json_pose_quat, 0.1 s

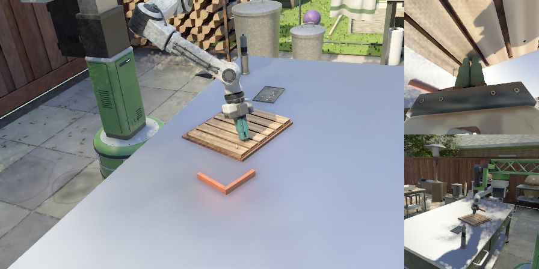R 733 -336 799, 26 -22 -94, 59 81 -2, 6. Base. Camera 1254 -1514 1559, -44 75 -50, 89 45 -10
{"arm": {"position": [0.733, -0.336, 0.799], "rotation": [0.162, 0.303, 0.937, -0.065], "gripper": 0.006}, "base": [0.000, 0.000, 0.000]}

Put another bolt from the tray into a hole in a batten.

{"arm": {"position": [0.734, -0.336, 0.798], "rotation": [0.161, 0.303, 0.937, -0.065], "gripper": 0.004}}
